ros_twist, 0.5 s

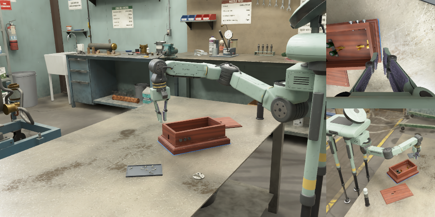R 766 144 916, -3 -4 -100, 62 78 -5, 12. Base. Camera -55 1309 1359, 55 -79 -27, -82 -57 -3

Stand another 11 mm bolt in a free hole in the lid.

twist: {linear: {x: -0.044, y: 0.219, z: -0.036}, angular: {x: 0.05, y: 0.00, z: 0.89}}
gripper: {position: 0.012}
cmd_vel: {linear: {x: 0.000, y: 0.000}, angular: {z: 0.000}}
